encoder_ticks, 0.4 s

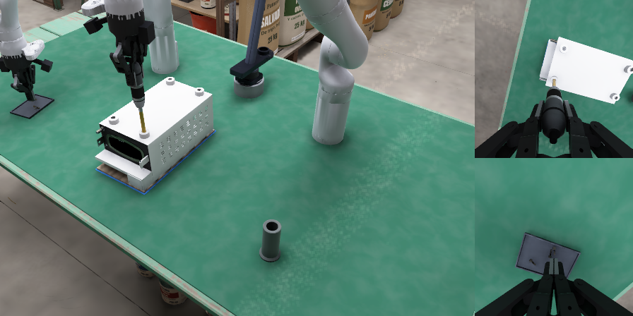R joints -49 52 -52 101 50 54 100, 500 -473 60, 0 0 -100, 83 56 0, 0. L joints 8 40 -56 64 33 91 14, 498 37 311, 0 0 -100, -94 -34 0, 29. Camera 1078 749 826, -61 -45 -65, -60 80 1
1490,2637,1455,3192,2618,2664,3182,0,2138,2506,1408,2771,2420,3081,2206,29

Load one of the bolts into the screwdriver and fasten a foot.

1490,2637,1455,3192,2618,2664,3182,0,2139,2505,1409,2777,2421,3077,2203,0
